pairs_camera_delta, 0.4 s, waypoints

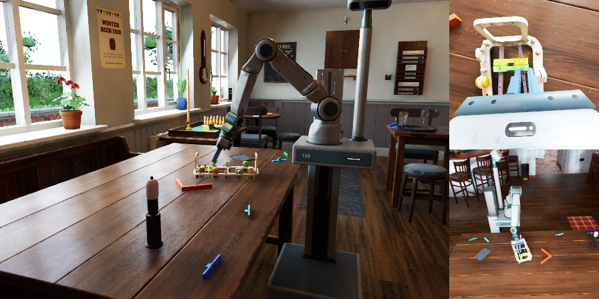R -51 50 1677, -45 88 18, 1 -20 98, 12. Base. Camera 444, 0 -98 -19

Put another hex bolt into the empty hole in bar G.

position x=+21 y=-39 z=+29 rotation rx=+0.0 ry=-13.3 rz=-5.2 grip=-2 | base forward=+0 left=+0 turn_left=+0.0
